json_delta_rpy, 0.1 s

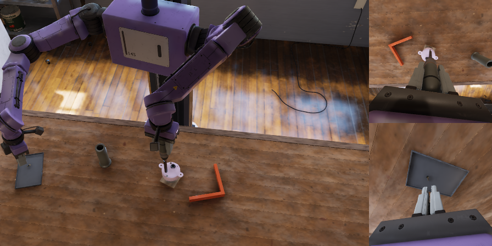R 617 -325 817, 15 -9 -98, 51 86 0, 8. L 504 220 1009, 0 0 -100, -2 -100 0, 31. Base. Camera 1067 488 1923, -58 -20 -79, -33 95 0

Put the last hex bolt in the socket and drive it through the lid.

{"right": {"position": {"x": 0.2, "y": 0.5, "z": -3.6}, "rotation": {"roll": 0.0, "pitch": -0.1, "yaw": -0.4}, "grip": 0.10}, "left": {"grip": 0.00}}
